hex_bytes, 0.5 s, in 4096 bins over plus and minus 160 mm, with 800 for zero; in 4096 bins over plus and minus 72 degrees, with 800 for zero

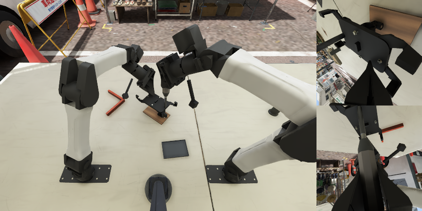R 31 392 419, -56 66 51, -69 -1 -73, 30. L -28 523 486, 73 67 -13, -45 63 63, 0. Camera 639, 0 78 62, 100 0 0

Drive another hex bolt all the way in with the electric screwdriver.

7387FD76B800806800BB5800800800800800800FFF
